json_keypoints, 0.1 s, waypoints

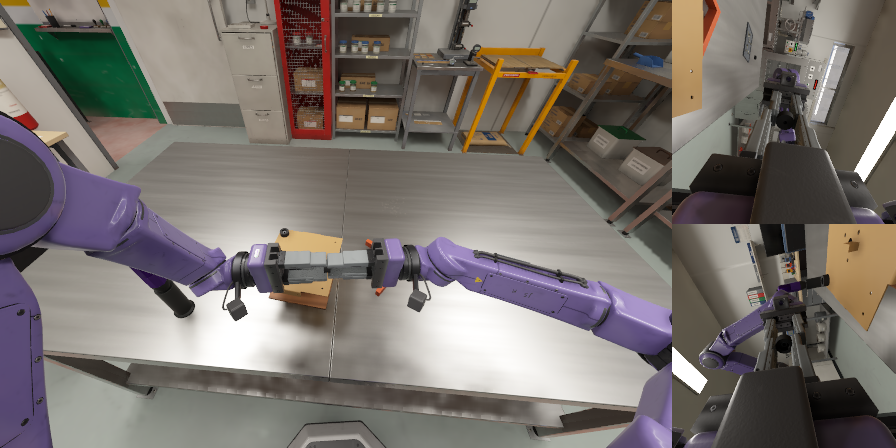R 401 -12 206, 0 100 0, 0 0 -100, 23. L 401 13 204, 0 -100 0, 0 0 100, 36. Base. Head -3 45. Camera 131 -4 588, 71 -3 -71, -5 -100 0
{"right": {"points": [400.9, -132.0, 205.7, 400.7, -12.0, 227.4, 400.8, -12.1, 183.9]}, "left": {"points": [400.5, 133.0, 204.1, 400.6, 12.9, 231.9, 400.8, 13.0, 175.5]}, "base": [0.0, 0.0, 0.000], "head": [-0.046, 0.786]}

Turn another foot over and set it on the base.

{"right": {"points": [402.1, -141.2, 205.2, 401.4, -21.2, 215.0, 401.5, -21.2, 195.0]}, "left": {"points": [400.3, 140.4, 207.2, 400.7, 20.1, 233.9, 400.6, 20.8, 177.5]}, "base": [0.1, 0.0, 0.000], "head": [-0.049, 0.786]}
